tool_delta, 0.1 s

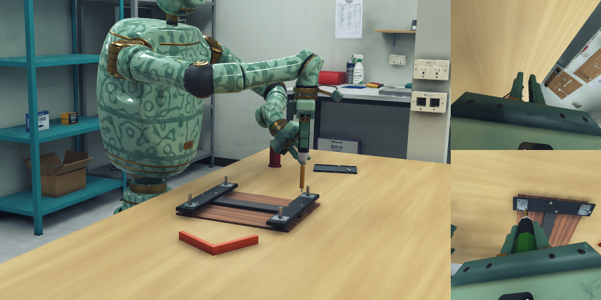R 220 321 1711, 0 100 0, -11 0 -99, 30. L 257 425 1981, 51 58 -63, 59 -77 -24, 13. Base. Camera 502, 0 20 98, 100 -2 0

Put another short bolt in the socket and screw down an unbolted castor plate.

R499499504500500500471 L529503494511506454500
